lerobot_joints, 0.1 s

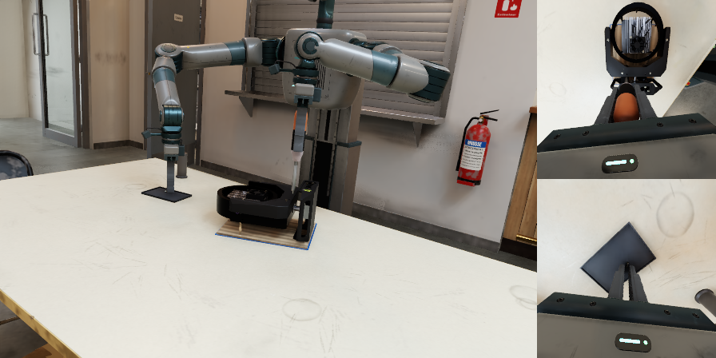R joints 83 33 -118 89 -96 59 98, 614 -226 18, -1 0 -100, -63 -78 1, 10. L joints 78 47 -71 100 -97 101 -6, 620 295 267, 0 -1 -100, -84 -55 0, 35. Torso joints 768. Base. Camera 1597 917 475, -78 -57 -26, -60 79 8
{"right_j1.pos": 82.8, "right_j2.pos": 33.5, "right_j3.pos": -118.1, "right_j4.pos": 89.1, "right_j5.pos": -96.3, "right_j6.pos": 58.5, "right_j7.pos": 98.0, "right_grip.pos": 8, "left_j1.pos": 77.6, "left_j2.pos": 47.0, "left_j3.pos": -70.9, "left_j4.pos": 100.1, "left_j5.pos": -97.0, "left_j6.pos": 101.1, "left_j7.pos": -5.9, "left_grip.pos": 27, "t1.pos": 768.2, "forward.pos": 0.0, "left.pos": 0.0, "turn_left.pos": 0.0}

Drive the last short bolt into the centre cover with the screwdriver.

{"right_j1.pos": 82.6, "right_j2.pos": 33.6, "right_j3.pos": -118.3, "right_j4.pos": 89.8, "right_j5.pos": -97.6, "right_j6.pos": 58.0, "right_j7.pos": 99.1, "right_grip.pos": 8, "left_j1.pos": 77.7, "left_j2.pos": 47.0, "left_j3.pos": -70.8, "left_j4.pos": 100.1, "left_j5.pos": -97.0, "left_j6.pos": 101.2, "left_j7.pos": -5.8, "left_grip.pos": 20, "t1.pos": 768.3, "forward.pos": 0.0, "left.pos": 0.0, "turn_left.pos": 0.0}
